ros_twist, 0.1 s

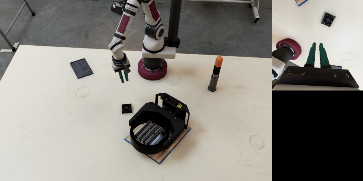R 223 -134 136, -12 11 -99, 45 -88 -15, 12. Camera 1338 30 1267, -68 -6 -73, -9 100 0

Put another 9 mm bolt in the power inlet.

twist: {linear: {x: -0.106, y: -0.197, z: -0.054}, angular: {x: 0.05, y: 0.03, z: 0.31}}
gripper: {position: 0.012}
